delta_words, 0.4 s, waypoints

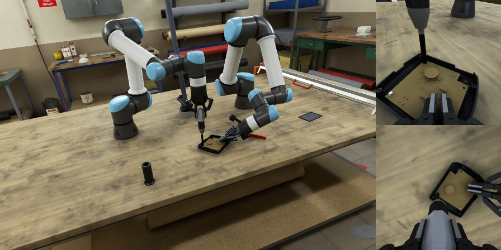R 17 489 1087, 0 100 -1, 100 -1 -2, 31. L 130 650 1106, -87 49 8, 9 -1 100, 6. Camera 684, -4 45 89, 100 9 0

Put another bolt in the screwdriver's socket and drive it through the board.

R up 27 away 1 close 10 L away 1 tipright 1 open 2
